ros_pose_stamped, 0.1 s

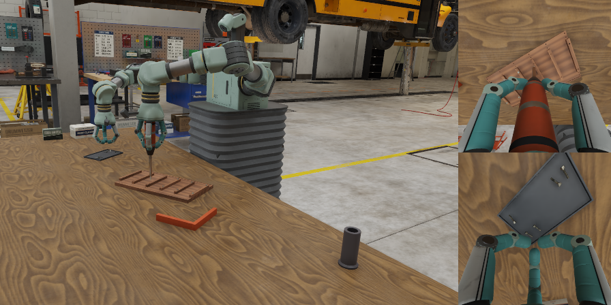R 567 -248 44, 0 0 -100, 75 -66 0, 13, tips 0 -15 133, 13 7 132, -13 7 132. L 569 281 159, 2 -1 -100, 50 -87 1, 25, tips 0 21 145, 18 -10 145, -18 -10 145. Base. Camera 1074 1505 502, -54 -80 -27, -83 55 4
right_pose: {position: {x: 0.5671, y: -0.2477, z: 0.0439}, orientation: {x: -0.911, y: -0.412, z: 0.001, w: 0.001}}
right_gripper: {position: 0.0133}
right_thumb: {thumb_x: 0.0000, thumb_y: -0.0151, thumb_z: 0.1325}
right_index: {index_x: 0.0126, index_y: 0.0071, index_z: 0.1324}
right_middle: {middle_x: -0.0125, middle_y: 0.0072, middle_z: 0.1324}
left_pose: {position: {x: 0.5690, y: 0.2812, z: 0.1589}, orientation: {x: 0.966, y: 0.258, z: 0.008, w: 0.005}}
left_gripper: {position: 0.0252}
left_thumb: {thumb_x: 0.0000, thumb_y: 0.0208, thumb_z: 0.1451}
left_index: {index_x: 0.0175, index_y: -0.0101, index_z: 0.1447}
left_middle: {middle_x: -0.0178, middle_y: -0.0105, middle_z: 0.1448}
base: {forward: 0.0000, left: 0.0000, turn_left: 0.000}

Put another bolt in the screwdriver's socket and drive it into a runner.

right_pose: {position: {x: 0.5670, y: -0.2477, z: 0.0440}, orientation: {x: -0.911, y: -0.412, z: 0.001, w: 0.001}}
right_gripper: {position: 0.0131}
right_thumb: {thumb_x: 0.0000, thumb_y: -0.0143, thumb_z: 0.1327}
right_index: {index_x: 0.0122, index_y: 0.0071, index_z: 0.1327}
right_middle: {middle_x: -0.0122, middle_y: 0.0068, middle_z: 0.1321}
left_pose: {position: {x: 0.5698, y: 0.2805, z: 0.1594}, orientation: {x: 0.966, y: 0.258, z: 0.008, w: 0.005}}
left_gripper: {position: 0.0105}
left_thumb: {thumb_x: 0.0010, thumb_y: -0.0042, thumb_z: 0.1311}
left_index: {index_x: -0.0194, index_y: 0.0089, index_z: 0.1137}
left_middle: {middle_x: 0.0201, middle_y: 0.0065, middle_z: 0.1138}
